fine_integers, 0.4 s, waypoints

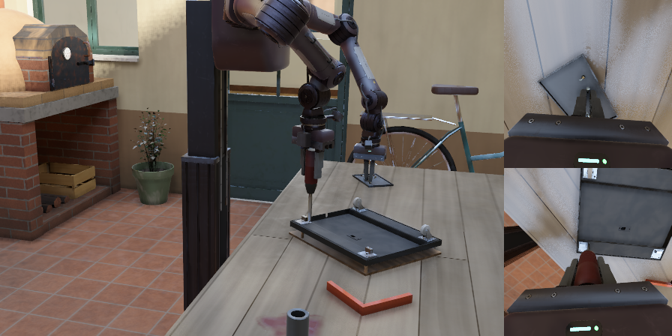R 263 -218 943, 0 0 -100, 85 -53 0, 35. L 376 378 775, 1 2 -100, -99 10 -1, 6. Base. Camera 518 -1747 1367, -26 93 -26, 96 27 1
26340,-21787,94290,-27489,-15169,-31,3545,37556,37794,77522,-20925,23186,140,646,0,0,0

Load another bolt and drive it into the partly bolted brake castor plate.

26273,-21822,93930,-27504,-15158,13,37,37761,37865,77355,-20891,23143,112,716,-1,0,2
